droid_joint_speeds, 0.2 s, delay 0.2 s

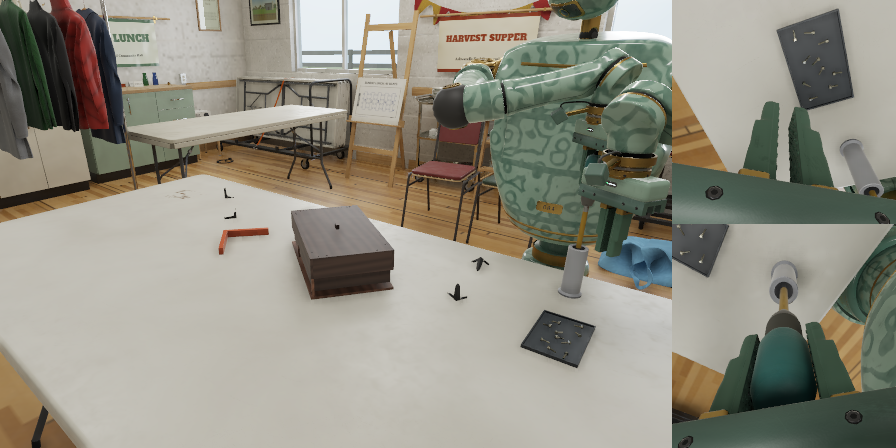R joints 91 -10 -79 110 134 -130 30, 267 101 256, 1 1 -100, -70 -71 -1, 34. L joints 81 38 -68 103 125 -130 78, 489 184 215, 0 0 -100, -48 -88 0, 10. Torso joints 312. Base. Camera 1270 287 515, -70 -61 -36, -65 76 -1

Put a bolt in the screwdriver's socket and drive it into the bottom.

[-0.18, 0.64, 0.31, 0.33, -0.06, -0.09, -0.06, 0.78, -0.48, -0.04, 0.14, 0.21, -0.39, 0.03, -0.78, 0.91, -0.002, 0.000, 0.000, 0.00]
